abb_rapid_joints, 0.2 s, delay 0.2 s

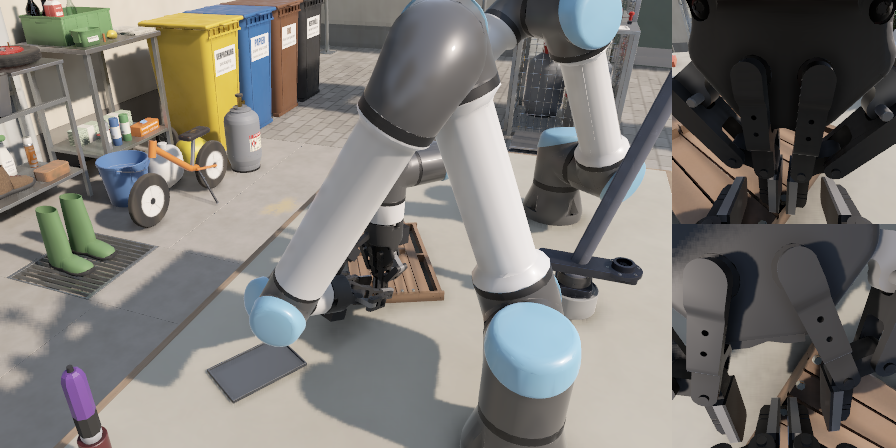R joints 49 28 101 131 91 -8, 359 129 812, 2 1 -100, 84 -54 2, 5. L joints -9 21 131 94 40 26, 368 146 808, -42 -84 -34, -90 44 0, 54. Camera 72 1046 1454, 34 -82 -47, -93 -38 -2
T_ROB_R: MoveAbsJ [49.4,28.4,100.8,130.6,90.8,-7.6], vmax, fine, tool0;
T_ROB_R: g_MoveTo 5.0;
T_ROB_L: MoveAbsJ [-9.0,21.2,130.7,94.2,40.0,25.6], vmax, fine, tool0;
T_ROB_L: g_MoveTo 53.9;

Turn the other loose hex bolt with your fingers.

T_ROB_R: MoveAbsJ [49.3,29.9,101.9,132.4,90.5,-7.7], vmax, fine, tool0;
T_ROB_R: g_MoveTo 0.0;
T_ROB_L: MoveAbsJ [-8.9,21.4,130.6,93.9,39.9,25.8], vmax, fine, tool0;
T_ROB_L: g_MoveTo 0.0;
